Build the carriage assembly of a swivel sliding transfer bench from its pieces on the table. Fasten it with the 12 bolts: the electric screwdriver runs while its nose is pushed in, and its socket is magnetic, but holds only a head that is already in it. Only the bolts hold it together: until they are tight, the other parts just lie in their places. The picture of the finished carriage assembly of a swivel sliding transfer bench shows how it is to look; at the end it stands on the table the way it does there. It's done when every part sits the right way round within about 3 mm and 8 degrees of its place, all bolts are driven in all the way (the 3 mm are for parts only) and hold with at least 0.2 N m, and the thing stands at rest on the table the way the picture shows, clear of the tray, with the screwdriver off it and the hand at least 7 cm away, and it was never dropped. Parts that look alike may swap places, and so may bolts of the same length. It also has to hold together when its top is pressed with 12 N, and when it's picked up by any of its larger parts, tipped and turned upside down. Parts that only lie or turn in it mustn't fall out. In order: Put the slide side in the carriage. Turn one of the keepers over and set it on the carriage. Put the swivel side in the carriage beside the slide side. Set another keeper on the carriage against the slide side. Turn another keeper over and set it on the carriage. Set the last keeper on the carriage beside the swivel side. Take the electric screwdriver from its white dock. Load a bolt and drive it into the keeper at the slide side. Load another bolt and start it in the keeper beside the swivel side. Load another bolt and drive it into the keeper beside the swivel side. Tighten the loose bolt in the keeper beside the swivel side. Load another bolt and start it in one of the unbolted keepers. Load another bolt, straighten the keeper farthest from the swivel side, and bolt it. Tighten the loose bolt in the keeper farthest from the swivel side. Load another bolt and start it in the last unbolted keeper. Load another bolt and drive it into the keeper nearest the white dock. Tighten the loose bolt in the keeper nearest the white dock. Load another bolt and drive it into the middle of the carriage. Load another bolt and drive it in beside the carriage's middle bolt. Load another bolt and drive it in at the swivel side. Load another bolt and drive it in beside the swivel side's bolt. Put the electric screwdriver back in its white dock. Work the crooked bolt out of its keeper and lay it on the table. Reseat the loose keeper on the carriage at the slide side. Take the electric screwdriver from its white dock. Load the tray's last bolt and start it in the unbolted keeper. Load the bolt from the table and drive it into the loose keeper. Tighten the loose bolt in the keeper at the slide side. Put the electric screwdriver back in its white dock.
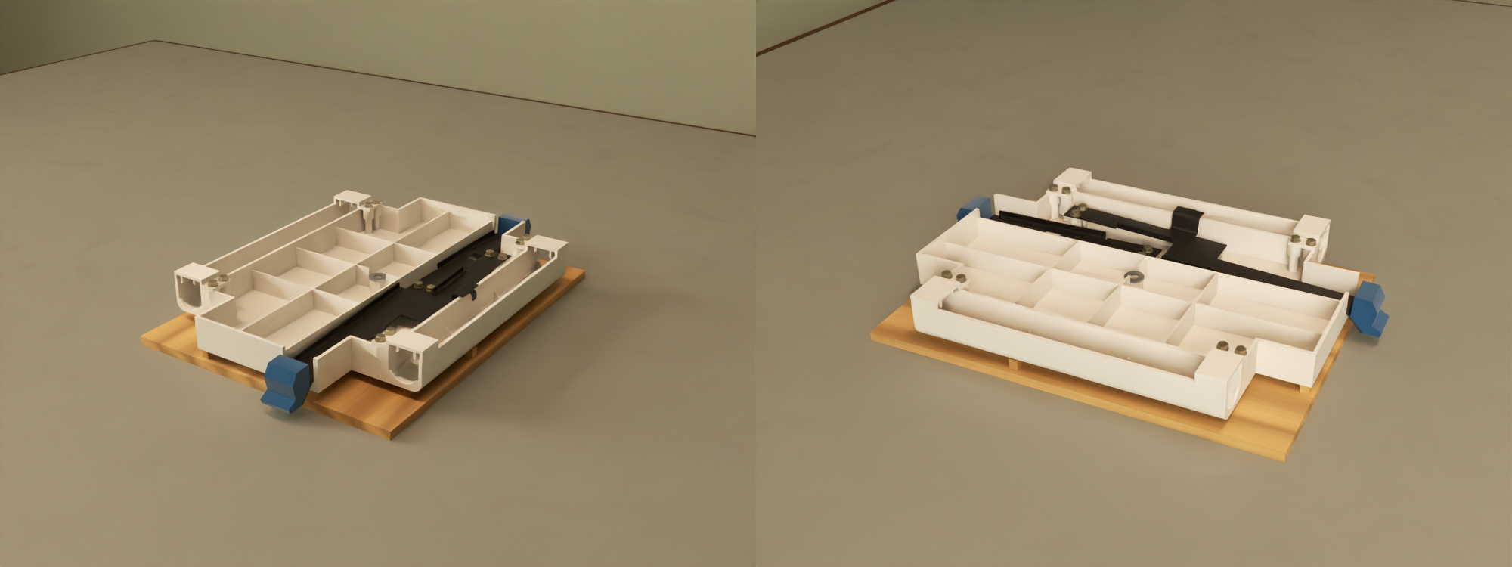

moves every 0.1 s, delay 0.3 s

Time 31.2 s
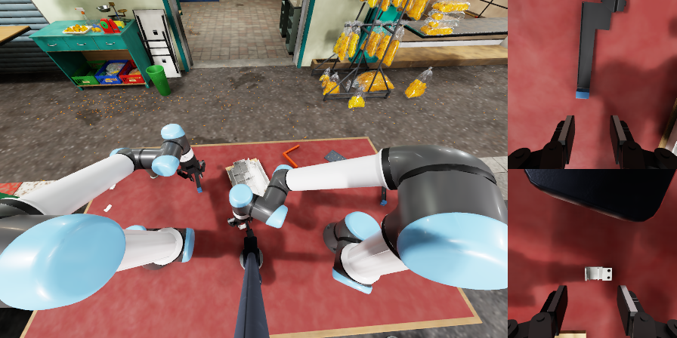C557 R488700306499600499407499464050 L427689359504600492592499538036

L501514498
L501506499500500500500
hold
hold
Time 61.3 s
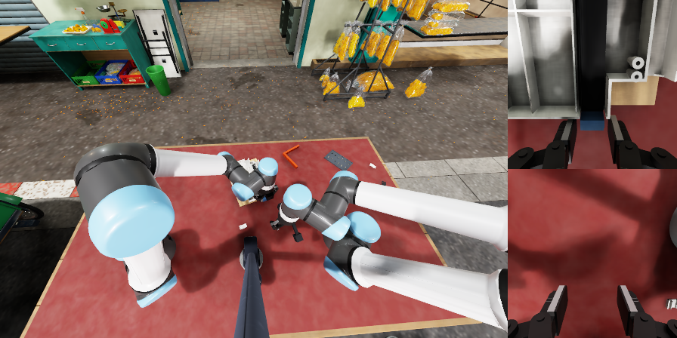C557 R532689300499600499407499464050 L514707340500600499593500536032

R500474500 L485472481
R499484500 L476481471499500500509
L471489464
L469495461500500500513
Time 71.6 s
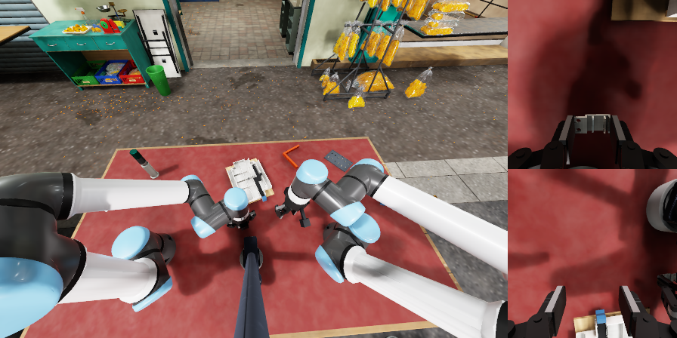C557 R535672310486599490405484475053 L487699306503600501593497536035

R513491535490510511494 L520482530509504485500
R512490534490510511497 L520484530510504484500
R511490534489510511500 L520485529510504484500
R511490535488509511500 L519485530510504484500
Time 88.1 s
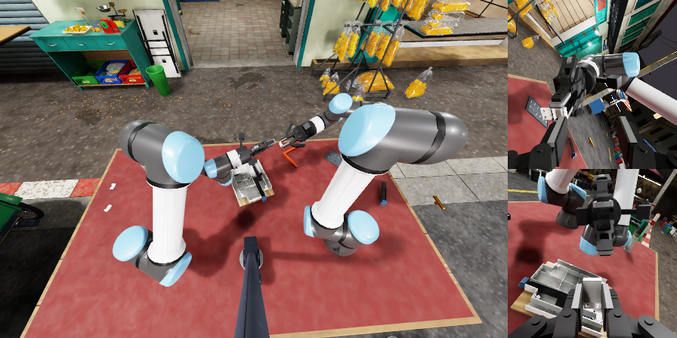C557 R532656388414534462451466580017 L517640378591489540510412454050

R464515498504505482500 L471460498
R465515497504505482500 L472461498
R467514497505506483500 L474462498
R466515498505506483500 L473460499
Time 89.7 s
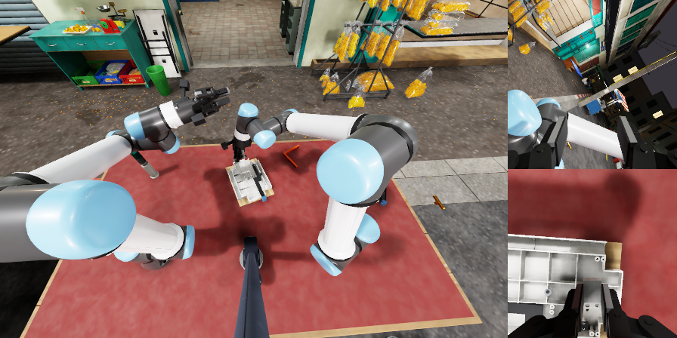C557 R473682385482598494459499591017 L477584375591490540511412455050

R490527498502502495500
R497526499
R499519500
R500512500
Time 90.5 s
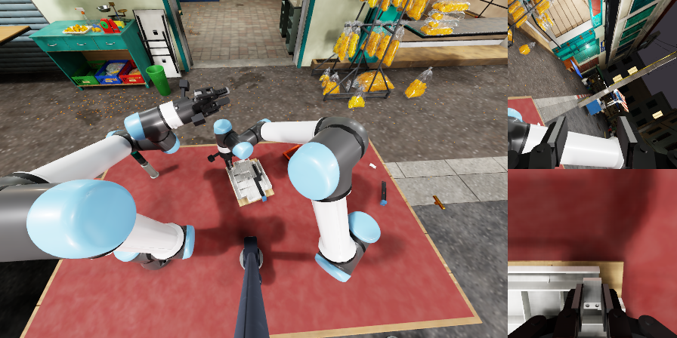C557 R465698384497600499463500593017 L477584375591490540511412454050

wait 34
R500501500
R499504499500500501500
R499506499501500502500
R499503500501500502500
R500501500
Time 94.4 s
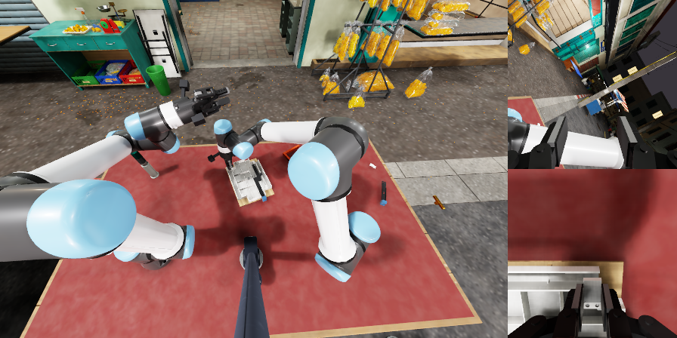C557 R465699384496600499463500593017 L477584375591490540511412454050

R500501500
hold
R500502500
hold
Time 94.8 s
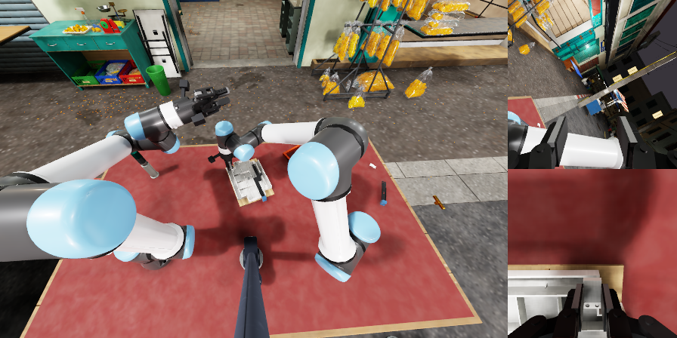C557 R464700384494600500463498593017 L477584375591490540511412454050

hold
R500501500
R500502500
hold
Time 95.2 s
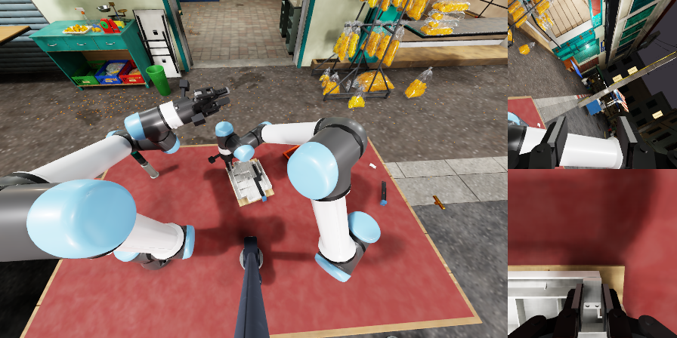C557 R464701384494600500463498593017 L477584375591490540511412454050

R500501500
hold
R500502500
hold
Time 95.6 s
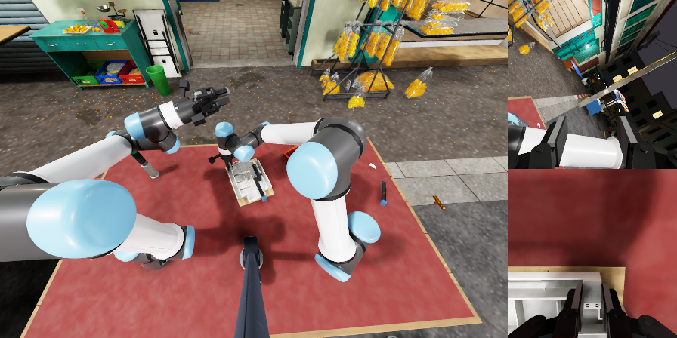C557 R464701384494600500463498593017 L477584375591490540511412454050

R500502500
hold
R500501500
R500501500
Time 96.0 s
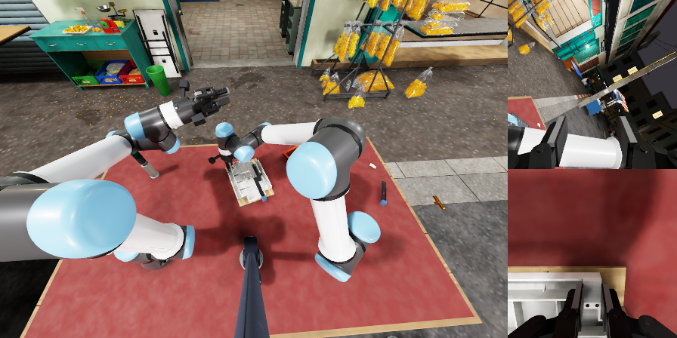C557 R464702384494600500463498593017 L477584375591490540511412454050

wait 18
R501501500
R502501501
R502501501
hold
R501501500
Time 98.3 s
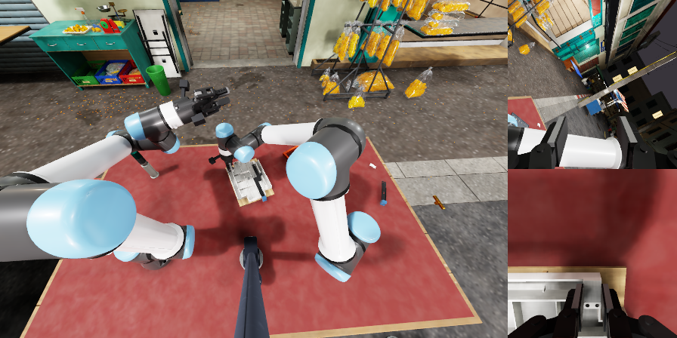C557 R465702384494600500463498593017 L477584375591490540511412454050

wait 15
R500501499
R500501498
hold
hold
hold
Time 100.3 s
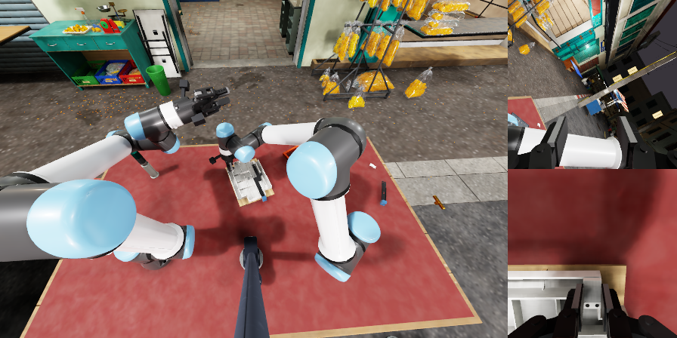C557 R465702384494600500463498593017 L477584375591490540511412454050

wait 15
R501500500
R501500500500500500514
R500500500500500500504
hold
hold
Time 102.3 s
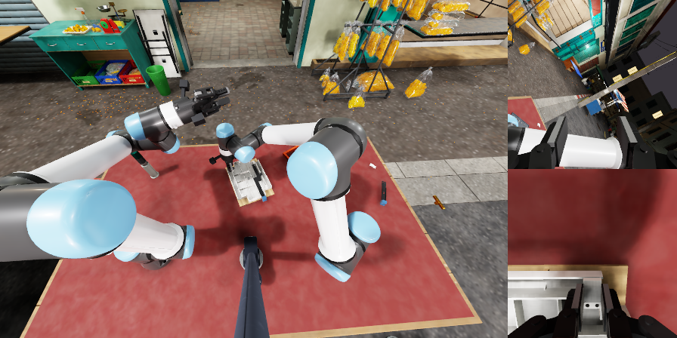C557 R465702384495600500463498593017 L477584375591490540511412454050

R500500500500500500507
hold
hold
hold
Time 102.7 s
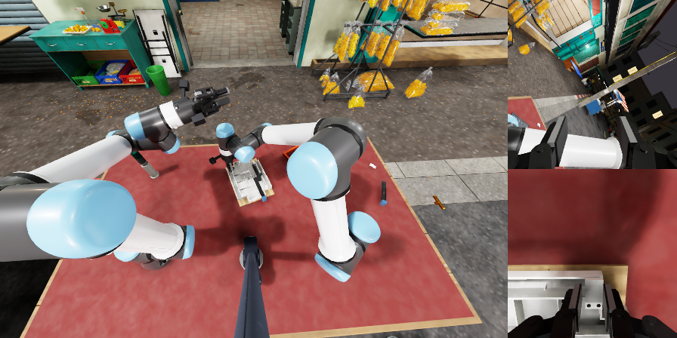C557 R465702384495600500463498593030 L477584375591490540511412454050

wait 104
R500499500
R500494500
R501486500
R502474499500501500500
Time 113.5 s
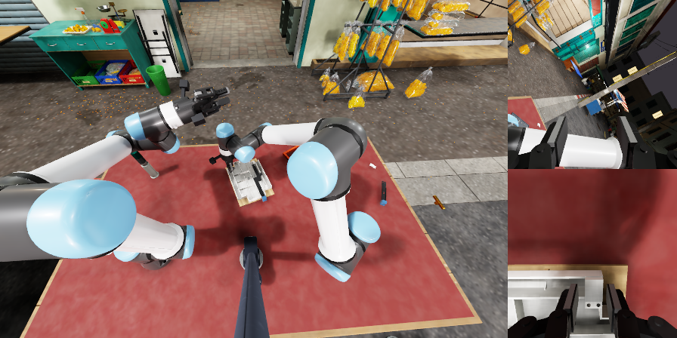C557 R465702384495600500463498593029 L477584375591490540511412454050

R507466499500502500500
R522472499499507500500
R539484499499512500504
R547493498499515499500
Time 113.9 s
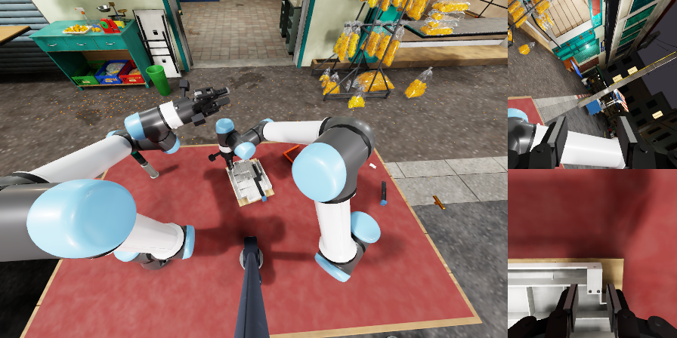C557 R467692384494600500465498593029 L477584375591490540511412454050

R548498498499516499500
R551501499498517499497
R552501500498517499500
R553501500499517499500
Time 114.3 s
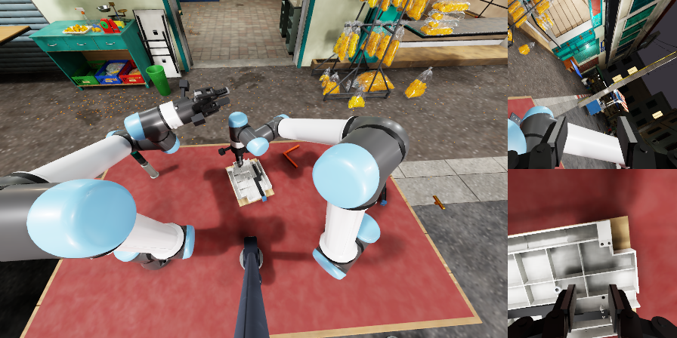C557 R488687383494600500488499599033 L477584375591490540511412454050

R552500499499516499500
R550500499499516499500
R551500499499516499500
R552501499499517498504
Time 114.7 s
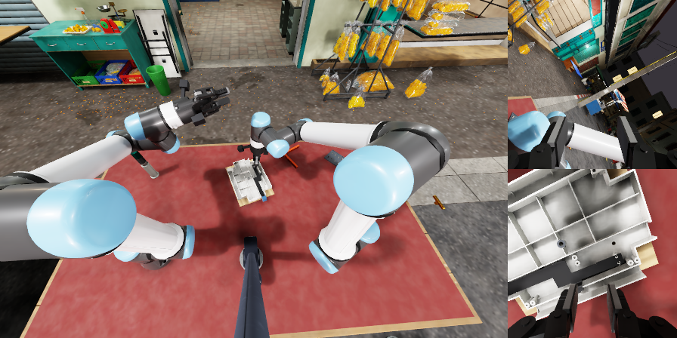C557 R508687383494600500510501599030 L477584375591490540511412454050

R551501500499516498500
R552500500499516499500
R551500500499517499500
R551501499499517498500
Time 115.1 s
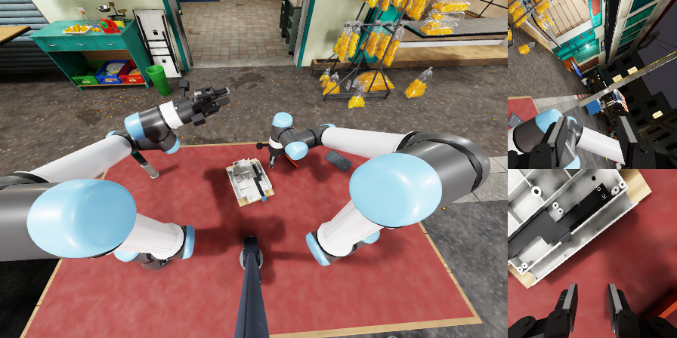C557 R531687382495600500534502594033 L477584375591490540511412454050

R550501497499516498500
R551501494499516499500
R550501492499517499503
R550501490498517498503
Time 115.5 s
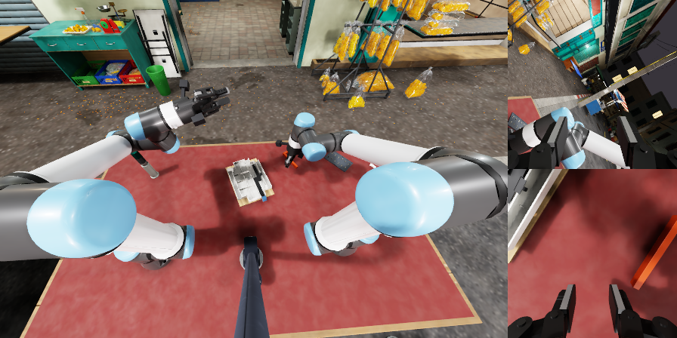C557 R553688381495600500557503582034 L477584375591490540511412454050

R551500489498516498500
R551499487499517498496
R548499486499517498500
R548500484499516498500
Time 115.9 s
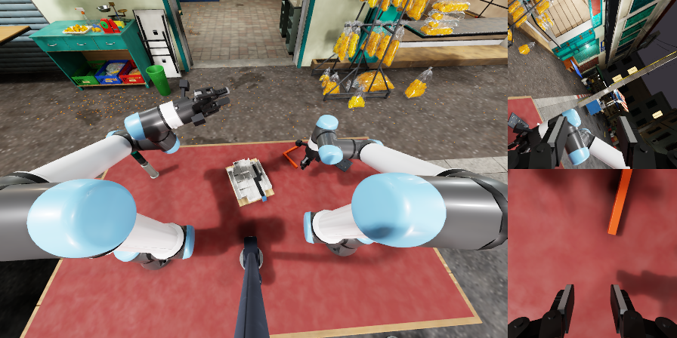C557 R578688376495600499578504563037 L477584375591490540510412454050

R549500483499516498500
R548499482499516498500
R549499480499517499500
R548499479499516499500
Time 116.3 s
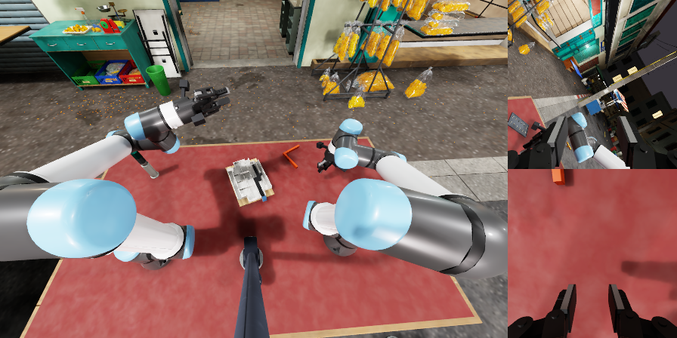C557 R597688370496600500590504544033 L477584375591490540511412454050

R549500477499516498500
R548501477498517498500
R548501477498517499504
R548501478499516499500
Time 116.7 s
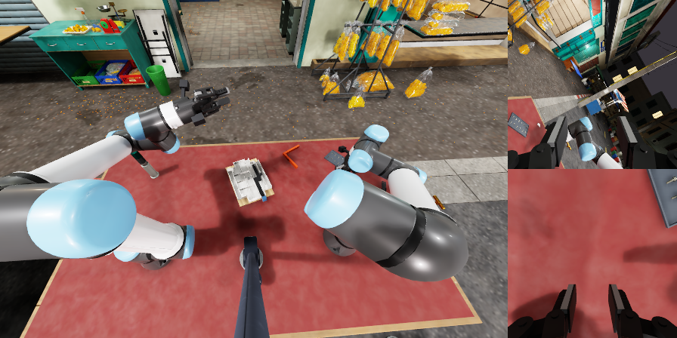C557 R618688361497600500598503521033 L477584375591490540511412454050

R548501478499516498500
R548500478498517498497
R548499478498517498500
R547499479499516499500
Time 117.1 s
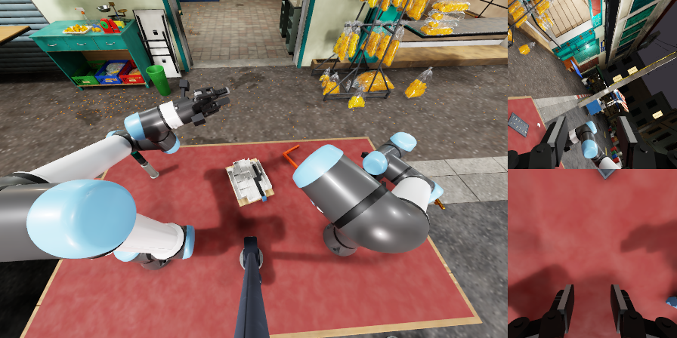C557 R638688351497600500600503496037 L477584375591490540511412454050

R546500480499516499500
R545502480499516498500
R541506482499514498500
R529515487499509499504
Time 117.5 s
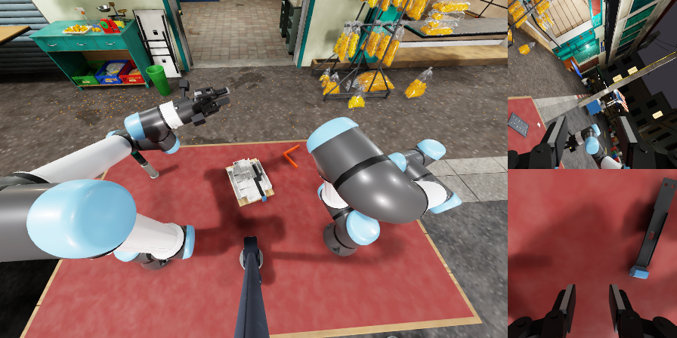C557 R659688341497600499596502470034 L477584375591490540511412454050

R514524493499505499500
R505523497
R501517499500500499497
R501508500
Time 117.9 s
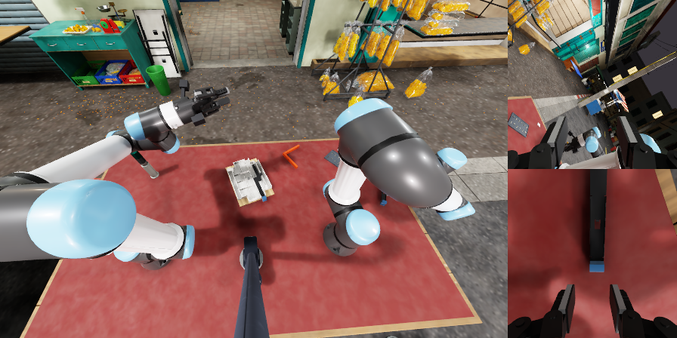C557 R671694335498600499590501456038 L477584375591490540511412454050

R500503501
hold
R500500500
hold
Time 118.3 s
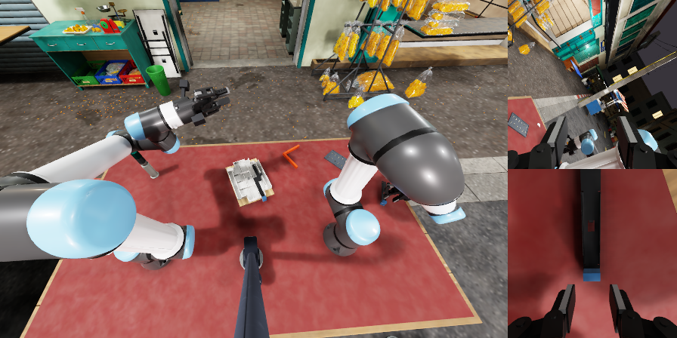C557 R671699335498600499590501456035 L477584375591490540511412454050

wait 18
R499504499
R498510498500500500497
R498516497500500500507
R498519497500499500500
R499518497
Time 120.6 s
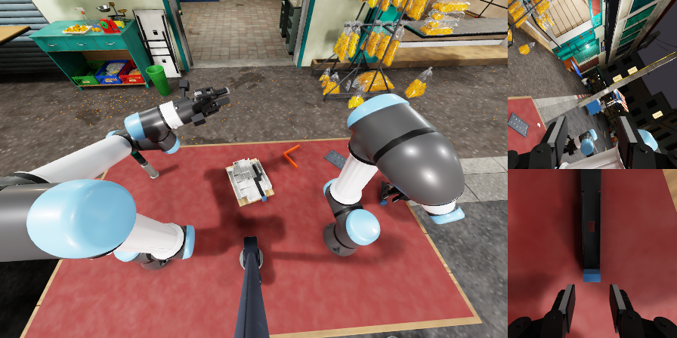C557 R671701335499600499590501456035 L477584375591490540511412454050

R500513498
R499509499
R499506500
R500504500
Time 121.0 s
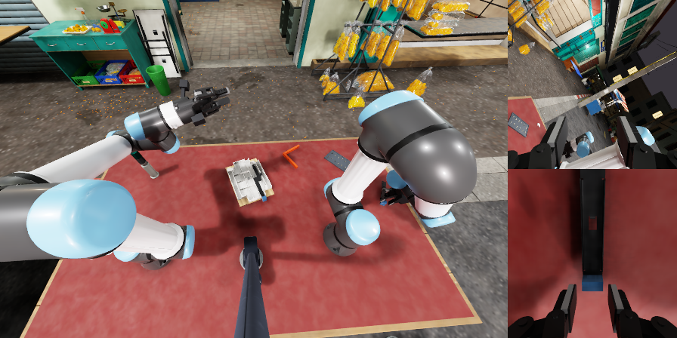C557 R671708334498600498590501457032 L477584375591490540511412454050

hold
hold
R500500500500500500495
hold
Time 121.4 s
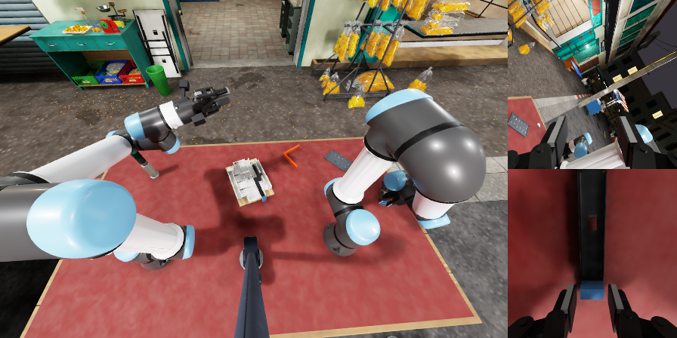C557 R670710334498600498590501457032 L477584375591490540511412454050

hold
hold
R500500500500500500473
hold
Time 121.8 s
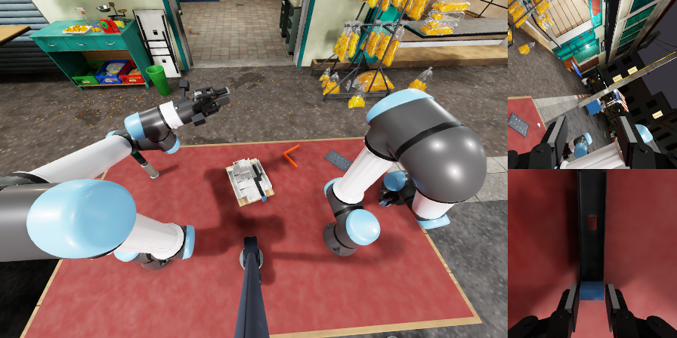C557 R670710334498600498590501457027 L477584375591490540511412454050

hold
hold
hold
hold
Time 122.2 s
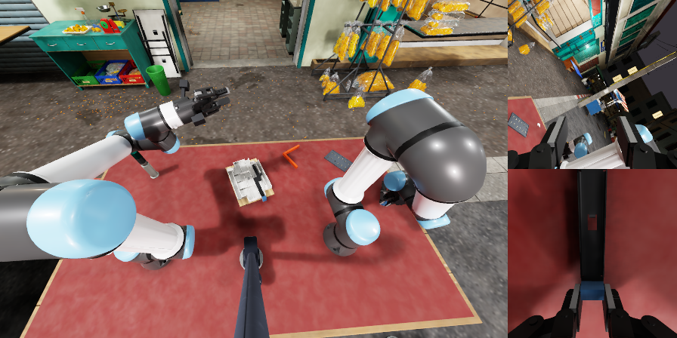C557 R671710334498600499590501457020 L477584375591490540511412454050

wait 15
R500499500
R500494500
R500487500
R499474500
R497464500500499500500
R489464503500493500500
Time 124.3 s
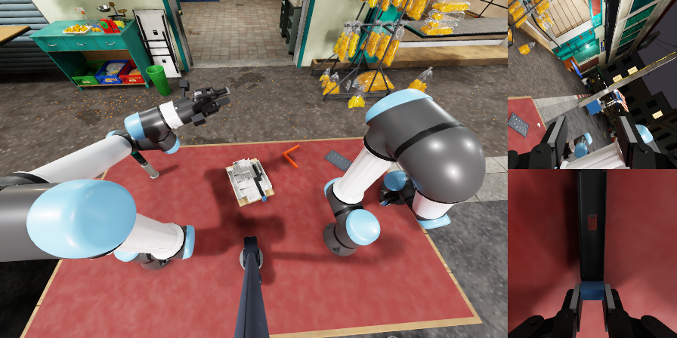C557 R670708334499600498590501457020 L477584375591490540511412454050

R480471508500488501500
R474483511500484501500
R471494512500482501500
R470499512500481501500
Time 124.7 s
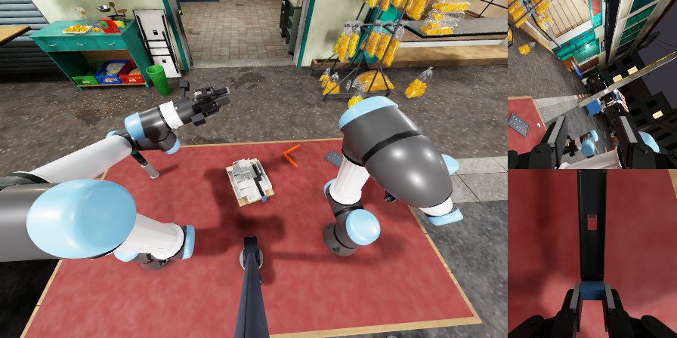C557 R666693335500600499594500466020 L478584375591490540511412454050

R471500511500482501500
R470499512500481501500
R470499512500481501500
R470499512501482502500
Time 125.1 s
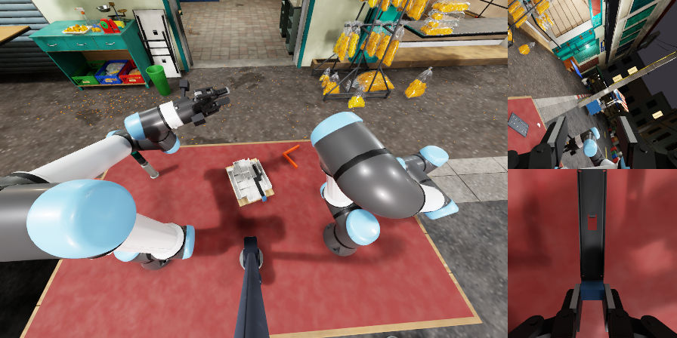C557 R654691340500600498599500489020 L477584375591490540511412454050

R470499513501482501500
R471500513501482501500
R472500513501482501500
R471500512500481501500
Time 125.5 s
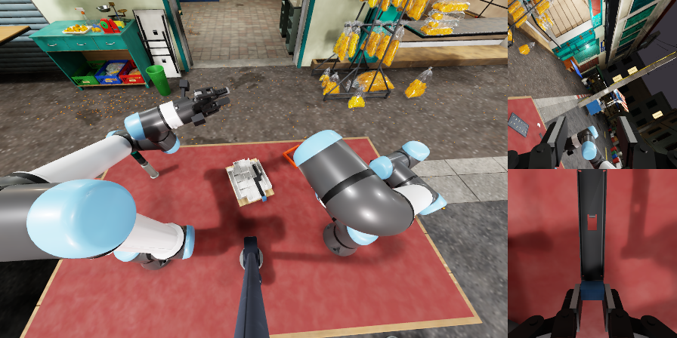C557 R639691346499600499598501521020 L477584375591490540511412454050

R469500512500481501500
R470500513501482501500
R470499513501482501500
R471499512501482501500
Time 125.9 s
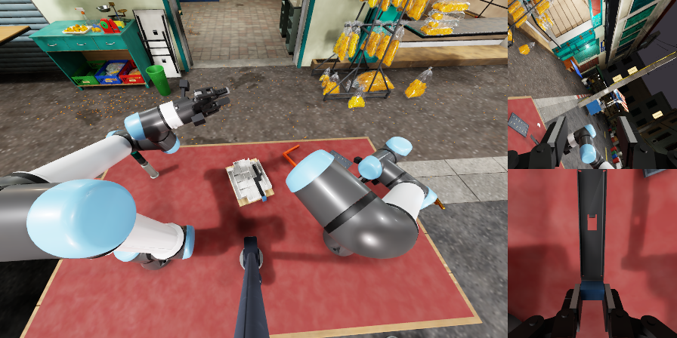C557 R628691351500600498589501545020 L478584375591490540511412454050

R471498512501482501500
R471499513500481501500
R470499513500481501500
R470500512501482501500
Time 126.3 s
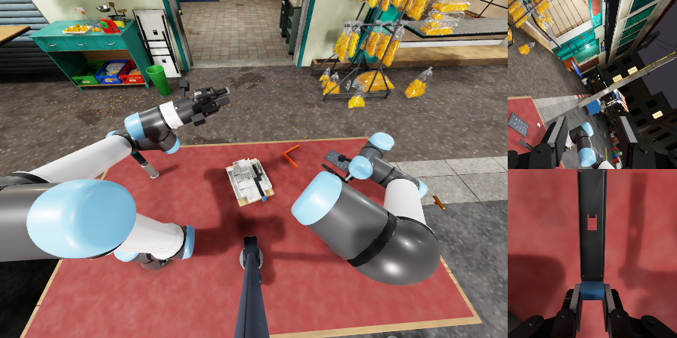C557 R615690356500600499574501568020 L478584375591490540511412454050

R470500513501482501500
R470500513501482501500
R471499512501482501500
R471499512501482501500
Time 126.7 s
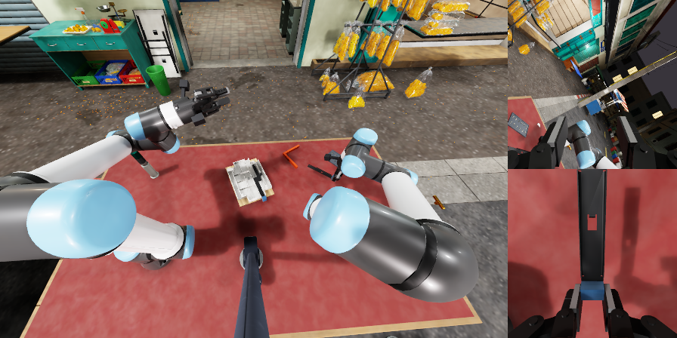C557 R602690362500600499551501586020 L478584375591490540511412454050

R471500512500481501500
R472500512500482501500
R471500511500482501500
R471500511501482501500
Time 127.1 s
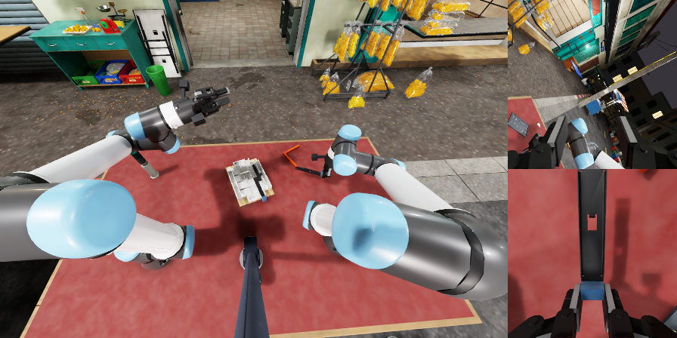C557 R589690367500600499526501597020 L477584375591490540511412454050

R470500512501481501500
R471500513501482501500
R471500513500482501500
R471499513500482501500
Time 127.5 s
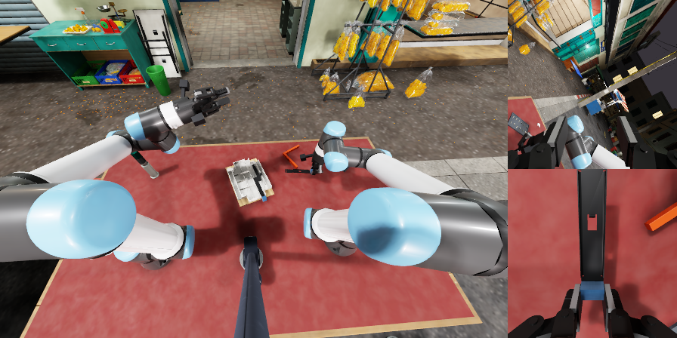C557 R576690372500600499497501600020 L478584375591490540511412454050

R471499512500482501500
R471500512501482501500
R472500511501482501500
R471499512500482501500
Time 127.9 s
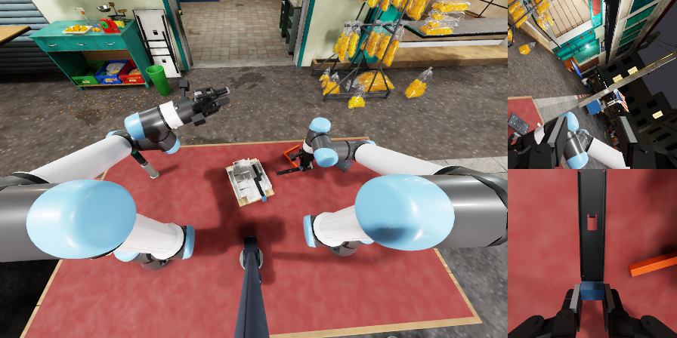C557 R563690378500600499469501595020 L477584375591490540511412455050

R470499512500482501500
R469500513500481501500
R470500513501481500500
R470500512501482500500
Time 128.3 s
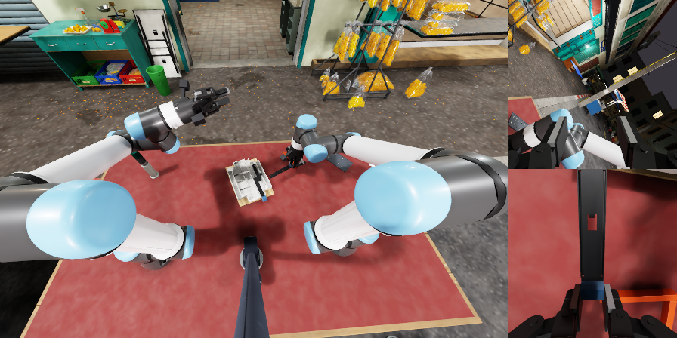C557 R548689383499600499441500581020 L478584375591490540511412455050

R471500511501482501500
R471501512500482501500
R471501513500482501500
R471500513500481501500
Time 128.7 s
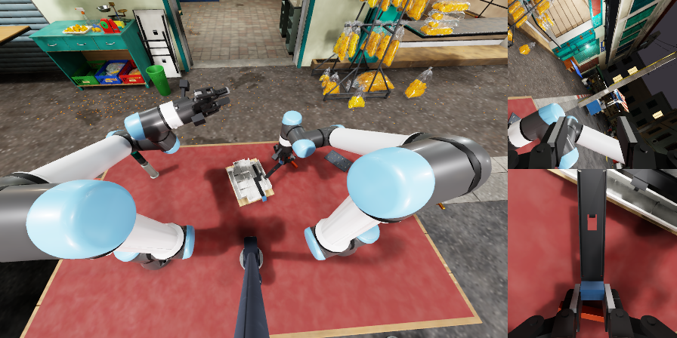C557 R536690388500600500423500564020 L477584375591490540511412455050

R471499513501481500500
R471498513501482500500
R471498513500482501500
R471499512500482501500
